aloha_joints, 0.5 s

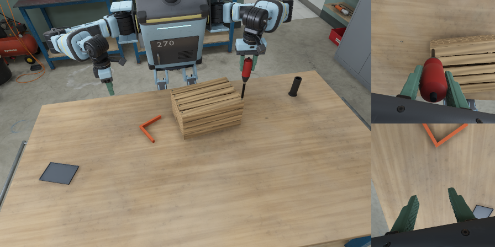R joints 120 66 -81 117 98 -101 -48, 430 -329 267, 0 0 -100, 99 16 0, 52. L joints 133 47 -88 95 104 -104 41, 508 266 345, 1 0 -100, -16 -99 0, 37. Torso joints 422. Base. Camera 1331 -89 931, -68 7 -73, 14 99 -4
[2.320, 0.823, -1.532, 1.666, 1.809, -1.810, 0.716, 0.34, 2.095, 1.159, -1.422, 2.040, 1.705, -1.757, -0.836, 0.47, 0.422, 0.000, 0.000, 0.000]

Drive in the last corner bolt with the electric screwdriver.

[2.304, 0.842, -1.531, 1.705, 1.802, -1.794, 0.733, 0.25, 2.095, 1.159, -1.422, 2.042, 1.704, -1.757, -0.834, 0.47, 0.422, 0.000, 0.000, 0.000]
